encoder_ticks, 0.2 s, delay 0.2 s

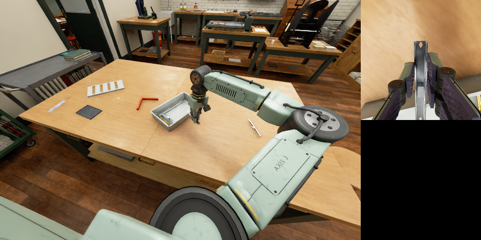R joints 45 102 -88 107 102 -89 18, 700 78 858, 0 -1 -100, -70 72 0, 15. Torso joints 610. Base. Head 17 47. Camera 232 23 1339, 65 20 -73, 29 -96 0
2557,3208,1050,3261,3210,1034,2248,15,610,0,0,2048,2242,2584

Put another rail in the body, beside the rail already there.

2389,3196,1038,3109,3195,1016,2135,8,611,0,0,2048,2242,2584
